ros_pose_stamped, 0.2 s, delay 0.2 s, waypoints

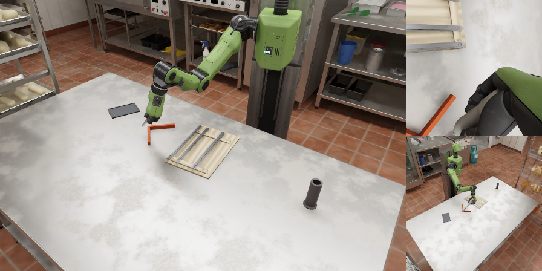R 590 -409 147, -30 -59 -75, 80 27 -54, 22, tips 16 21 124, 24 57 125, 6 58 125, -11 44 57. Base. Camera 1528 187 845, -75 -29 -59, -36 93 0
pose: {position: {x: 0.5900, y: -0.4088, z: 0.1469}, orientation: {x: 0.489, y: 0.797, z: -0.355, w: 0.029}}
gripper: {position: 0.0217}
thumb: {thumb_x: 0.0157, thumb_y: 0.0206, thumb_z: 0.1242}
index: {index_x: 0.0239, index_y: 0.0570, index_z: 0.1247}
middle: {middle_x: 0.0064, middle_y: 0.0577, middle_z: 0.1248}
ring: {ring_x: -0.0108, ring_y: 0.0438, ring_z: 0.0567}
base: {forward: 0.0000, left: 0.0000, turn_left: 0.000}

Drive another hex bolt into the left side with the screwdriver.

pose: {position: {x: 0.6187, y: -0.3594, z: 0.1627}, orientation: {x: 0.602, y: 0.753, z: -0.261, w: 0.042}}
gripper: {position: 0.0074}
thumb: {thumb_x: 0.0151, thumb_y: 0.0408, thumb_z: 0.1193}
index: {index_x: 0.0215, index_y: 0.0492, index_z: 0.1218}
middle: {middle_x: 0.0063, middle_y: 0.0501, middle_z: 0.1217}
ring: {ring_x: -0.0099, ring_y: 0.0436, ring_z: 0.0552}
